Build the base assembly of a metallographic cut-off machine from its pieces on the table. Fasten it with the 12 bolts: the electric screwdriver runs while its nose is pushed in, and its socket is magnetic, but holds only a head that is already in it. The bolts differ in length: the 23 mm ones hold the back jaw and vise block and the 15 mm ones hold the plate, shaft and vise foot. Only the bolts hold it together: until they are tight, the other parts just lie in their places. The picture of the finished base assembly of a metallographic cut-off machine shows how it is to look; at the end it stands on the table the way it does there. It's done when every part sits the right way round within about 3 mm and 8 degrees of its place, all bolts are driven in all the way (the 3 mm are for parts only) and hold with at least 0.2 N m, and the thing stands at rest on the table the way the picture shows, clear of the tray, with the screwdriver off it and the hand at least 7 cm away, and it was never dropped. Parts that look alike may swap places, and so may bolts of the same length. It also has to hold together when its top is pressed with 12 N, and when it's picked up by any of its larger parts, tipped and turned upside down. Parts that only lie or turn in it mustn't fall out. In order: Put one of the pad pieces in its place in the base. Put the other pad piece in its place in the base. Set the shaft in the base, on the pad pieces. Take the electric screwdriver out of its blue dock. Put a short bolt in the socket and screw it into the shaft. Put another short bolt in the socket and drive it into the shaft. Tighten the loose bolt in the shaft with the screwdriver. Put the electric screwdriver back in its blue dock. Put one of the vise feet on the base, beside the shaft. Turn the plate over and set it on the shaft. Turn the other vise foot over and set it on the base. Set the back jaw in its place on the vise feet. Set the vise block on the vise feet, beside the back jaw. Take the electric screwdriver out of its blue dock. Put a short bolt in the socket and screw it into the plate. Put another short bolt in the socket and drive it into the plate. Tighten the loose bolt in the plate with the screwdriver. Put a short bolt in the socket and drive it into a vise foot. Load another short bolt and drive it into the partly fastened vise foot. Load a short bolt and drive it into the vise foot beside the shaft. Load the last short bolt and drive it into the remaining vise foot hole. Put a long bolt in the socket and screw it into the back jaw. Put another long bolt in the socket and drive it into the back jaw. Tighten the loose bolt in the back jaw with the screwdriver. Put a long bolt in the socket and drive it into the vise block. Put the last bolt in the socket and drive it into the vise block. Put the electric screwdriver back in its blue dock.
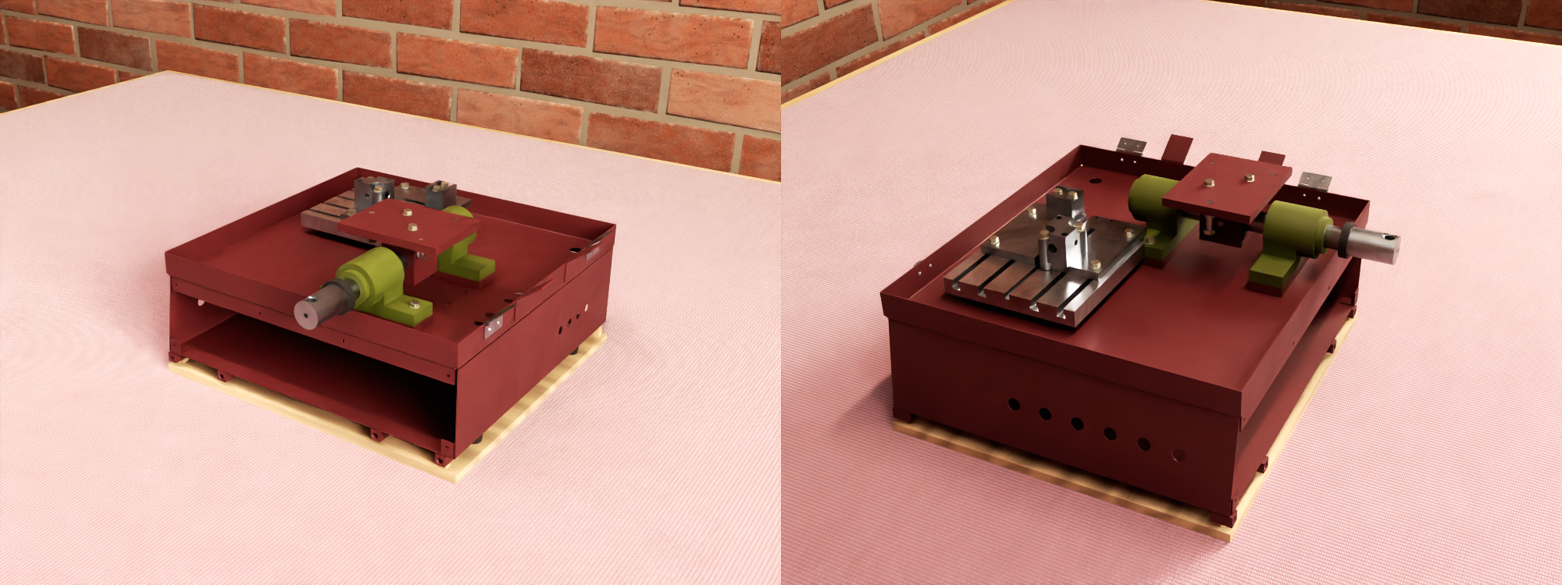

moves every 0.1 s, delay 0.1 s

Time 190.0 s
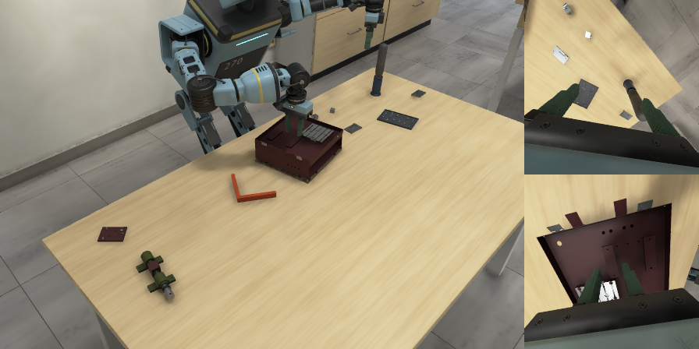C539 R525726588499600500418500558036e450680575 L606689697500600500528500596110e594662768

hold
hold
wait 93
R499496500
R498486498500501500500
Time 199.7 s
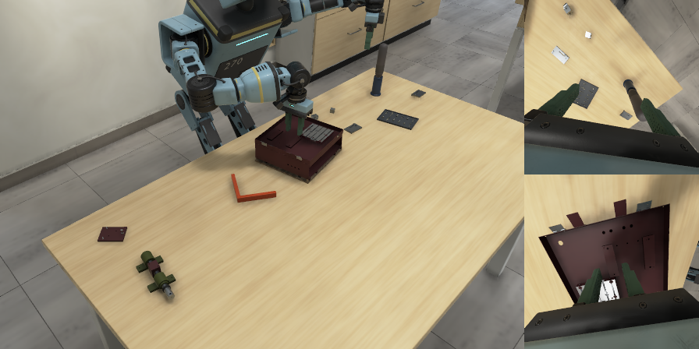C539 R525725588499600500418499558036e450680575 L606689697500600500528500596110e594662768

R491481491500506500503e491487497
R480483479499514500500
R472490469499520500504
R468496464500523499500
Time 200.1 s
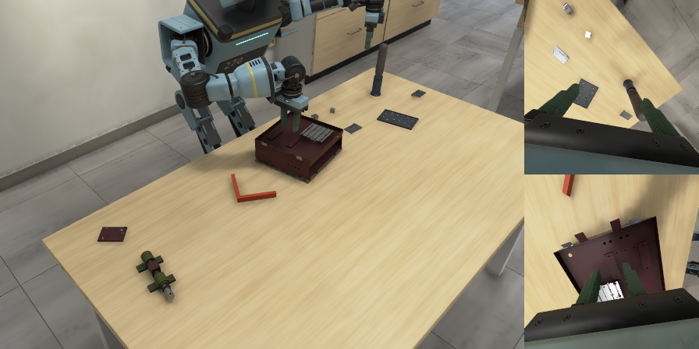C539 R519718582499600499427500569044e446676573 L606689697500600500528500596110e594662768

R466500463500524499504
R465502463500525500500
R465502463500525500504e467498498
R465500463500525500500
